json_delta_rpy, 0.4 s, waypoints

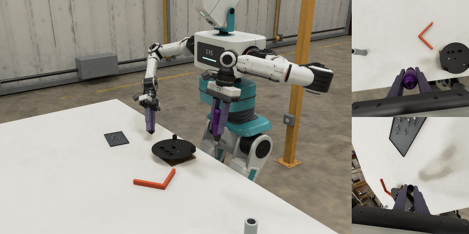R 391 -148 60, 33 63 -70, -76 -26 -60, 21. L 360 334 236, 17 0 -99, 5 -100 0, 33. Base. Camera 1081 1237 751, -48 -79 -38, -85 52 -2

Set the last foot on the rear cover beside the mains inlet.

{"right": {"position": {"x": 13.6, "y": 37.6, "z": 7.7}, "rotation": {"roll": -17.8, "pitch": -20.0, "yaw": 30.3}, "grip": 0.00}, "left": {"position": {"x": -0.1, "y": -0.1, "z": 1.0}, "grip": 0.18}}
